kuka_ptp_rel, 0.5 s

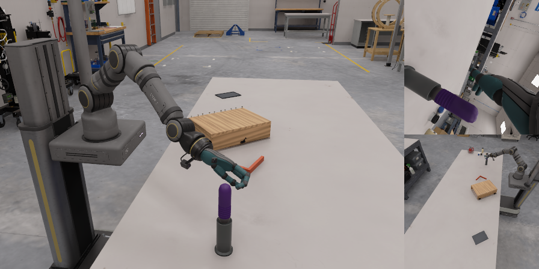R joints 30 45 -8 82 -11 -15 -57, 593 -404 173, 23 -85 -47, 97 26 0, 0, tips 54 80 67, 19 68 88, 4 71 94. Torso joints 510. Base. Camera 648 -1063 607, -16 90 -40, 99 17 -1

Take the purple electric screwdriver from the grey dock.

PTP_REL {A1 2.94, A2 2.82, A3 2.16, A4 -3.51, A5 -2.76, A6 0.41, A7 0.99}
